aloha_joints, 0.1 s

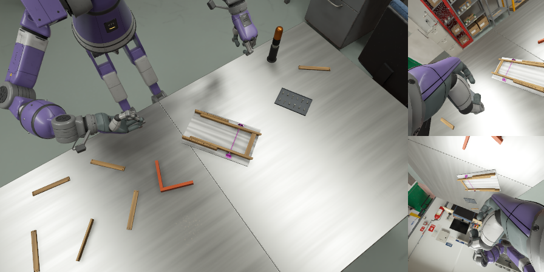R joints 62 51 -33 98 -58 57 -53, 537 -108 339, 29 88 37, -1 39 -92, 16, tips 17 25 107, 17 69 108, 6 43 74, -10 40 66. L joints 50 63 -4 120 59 -91 28, 472 340 298, 0 0 -100, -100 0 0, 16, tips 17 -25 107, 17 -68 108, 6 -43 74, -10 -40 66. Torso joints 451. Base. Camera 1043 -176 1100, -39 23 -89, 55 83 -3
[0.875, 1.092, -0.062, 2.094, 1.036, -1.592, 0.489, 0.16, 0.017, -0.025, 0.107, 0.017, -0.068, 0.108, 0.006, -0.043, 0.074, -0.010, -0.040, 0.066, 1.074, 0.895, -0.577, 1.717, -1.006, 0.987, -0.930, 0.16, 0.017, 0.025, 0.107, 0.017, 0.069, 0.108, 0.006, 0.043, 0.074, -0.010, 0.040, 0.066, 0.451, 0.000, 0.000, 0.000]

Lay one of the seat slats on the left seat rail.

[0.876, 1.092, -0.064, 2.095, 1.034, -1.593, 0.489, 0.16, 0.017, -0.025, 0.107, 0.017, -0.068, 0.107, 0.006, -0.044, 0.075, -0.010, -0.040, 0.066, 0.965, 0.913, -0.528, 1.759, -0.903, 0.844, -0.781, 0.16, 0.017, 0.025, 0.107, 0.017, 0.068, 0.108, 0.006, 0.043, 0.074, -0.010, 0.040, 0.066, 0.451, 0.000, 0.000, 0.000]
